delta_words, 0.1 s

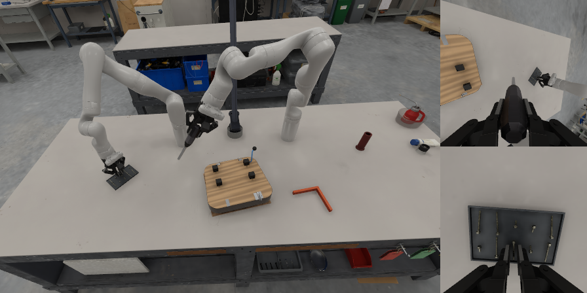R -602 897 729, 1 100 0, -58 0 -82, 11. L -126 548 641, -52 86 -2, -86 -52 -2, 31. Camera 929, -3 71 71, 100 5 0

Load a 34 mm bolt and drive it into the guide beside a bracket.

R right 0 close 3 L up 1 tipaway 0 close 11
